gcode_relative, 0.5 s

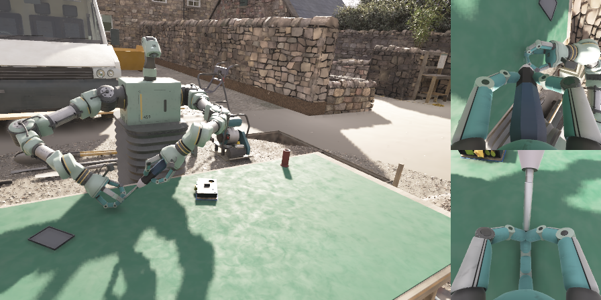R 490 -256 40, 35 72 -60, 69 -63 -36, 0, tips 0 -8 131, 6 4 131, -6 3 131. L 535 -159 154, -32 -64 -70, 16 -77 62, 26, tips 0 22 144, 18 -9 144, -17 -11 144. Base. Camera 1522 -455 650, -80 49 -35, 50 86 7

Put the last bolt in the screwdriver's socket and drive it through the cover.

T1 G91 G1 X-0.3 Y0.5 Z0.4
T1 M100 (thumb) 0.0 2.5 -0.7
T1 M100 (index) -3.0 -1.5 -1.1
T1 M100 (middle) 2.3 -1.4 -1.4
T2 G91 G1 X4.3 Y7.7 Z10.3 A0.0 B0.0 C0.0 S11.1
T2 M100 (middle) -0.8 0.6 -0.9
